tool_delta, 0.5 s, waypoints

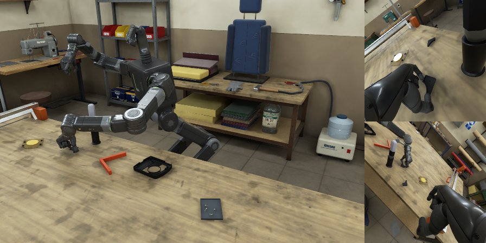R -685 443 1831, 0 100 0, -28 1 -96, 31, tips 16 15 108, 16 79 108, 6 44 74, -10 40 66, -21 39 59. L -575 730 1378, 9 99 10, 75 0 -67, 25, tips 16 -19 107, 17 -74 107, 6 -45 63, -10 -42 56, -22 -41 51. Base. Camera 734, -1 39 92, 100 2 0

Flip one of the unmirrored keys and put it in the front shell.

R500500500500500500501t500500500i499500500m500500499r500500500l500500500 L501500493500500500485t500495499i500504499m500500500r500499500l500500500 B500500500
